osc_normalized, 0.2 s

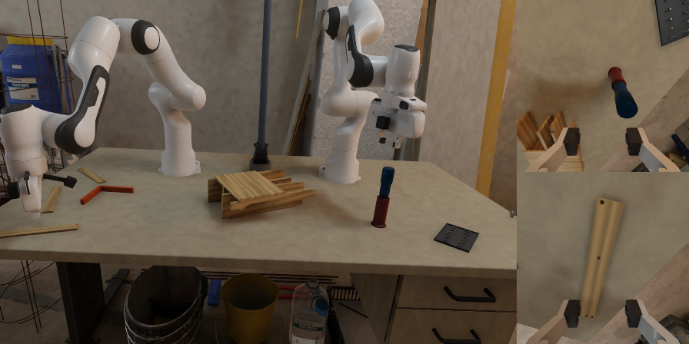R 626 -632 77, 0 0 -100, 86 51 0, 45. L 440 395 270, 0 0 -100, 91 42 0, 46. Camera 1473 -35 515, -94 2 -33, 0 100 5

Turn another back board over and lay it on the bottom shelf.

[0.059, -0.220, -0.070, 0.002, -0.003, -0.160, -0.13, 0.000, 0.000, 0.000, 0.000, 0.000, 0.000, -0.16]
